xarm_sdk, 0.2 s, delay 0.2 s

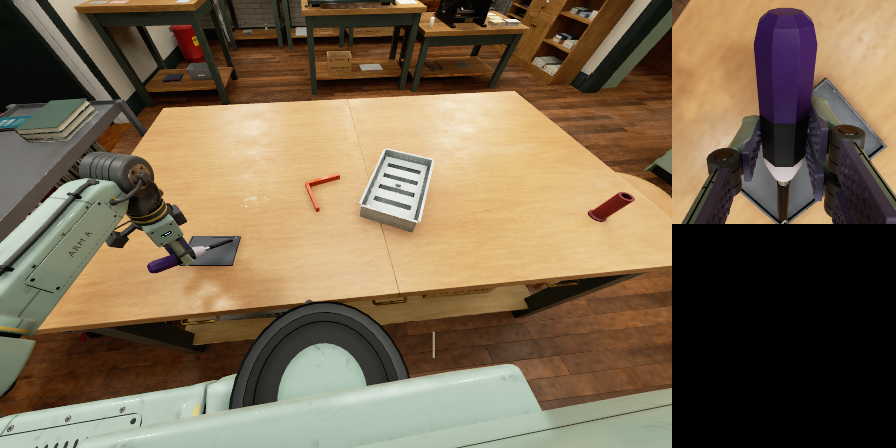R 550 335 837, -7 9 -99, 78 62 0, 30. Base. Head -8 54. Camera 229 -10 1338, 58 -8 -81, -14 -99 0
arm.set_servo_cartesian([550.5, 335.3, 837.0, 179.9, -6.7, 128.5])
arm.set_gripper_position(214)
base.move(0.0, 0.0, 0.0)
head.move(-7.9, 53.9)

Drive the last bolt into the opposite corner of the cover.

arm.set_servo_cartesian([541.3, 347.6, 843.0, 179.8, -6.7, 128.5])
arm.set_gripper_position(0)
base.move(0.0, 0.1, 0.0)
